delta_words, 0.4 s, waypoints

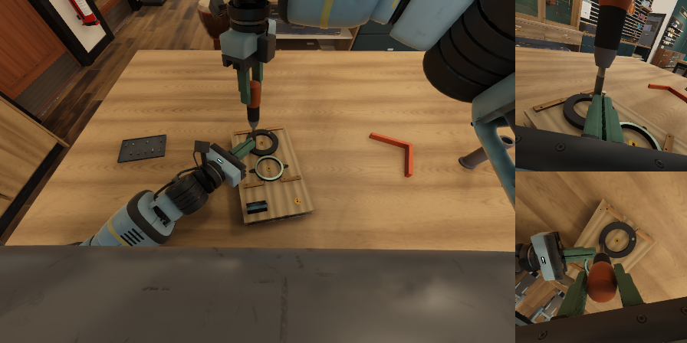R -14 257 359, 0 100 -8, 51 7 85, 37. L -23 392 322, 64 9 76, 76 0 -65, 2. Base. Camera 494, 0 86 51, 100 0 0

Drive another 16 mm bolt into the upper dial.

R left 3 down 7 away 8 tipnear 2 tipright 1 close 37 L left 2 up 7 near 3 tipaway 0 close 2 B500500500
